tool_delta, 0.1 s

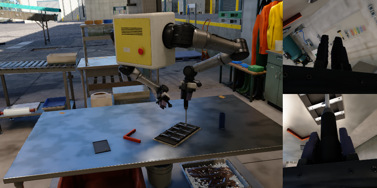R 259 561 1617, -20 97 -17, 67 0 -74, 34. L 121 669 1773, -6 36 -93, 70 -65 -30, 10. Base. Camera 819, -2 31 95, 100 5 0

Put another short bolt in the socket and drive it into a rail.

R506522520498500495466 L494493507506505517501 B500500500
